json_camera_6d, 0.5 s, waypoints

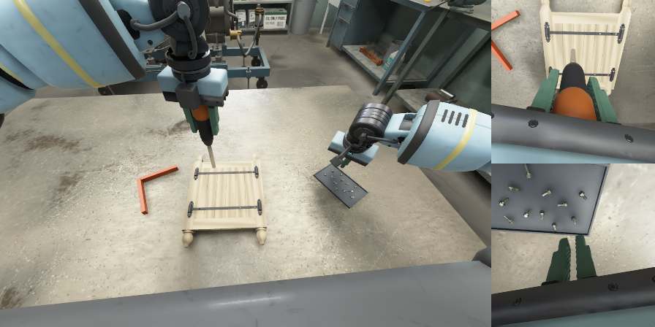R 320 -2 591, 16 43 89, -81 -46 37, 9. L -91 -81 394, 0 62 78, 98 14 -11, 37. Base. Head -5 52. Camera 1270, 0 -62 -79
{"right": {"position": [0.320, -0.002, 0.591], "rotation": [-0.571, 0.773, -0.275, -0.805, -0.464, 0.368], "gripper": 0.009}, "left": {"position": [-0.091, -0.081, 0.394], "rotation": [0.175, -0.771, 0.612, 0.985, 0.138, -0.106], "gripper": 0.037}, "base": [0.000, 0.000, 0.000], "head": [-0.087, 0.906]}

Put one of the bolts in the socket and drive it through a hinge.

{"right": {"position": [0.317, 0.003, 0.597], "rotation": [-0.559, 0.780, -0.281, -0.815, -0.454, 0.360], "gripper": 0.010}, "left": {"position": [-0.091, -0.082, 0.393], "rotation": [0.174, -0.771, 0.612, 0.985, 0.138, -0.106], "gripper": 0.000}, "base": [0.000, 0.000, 0.000], "head": [-0.087, 0.906]}
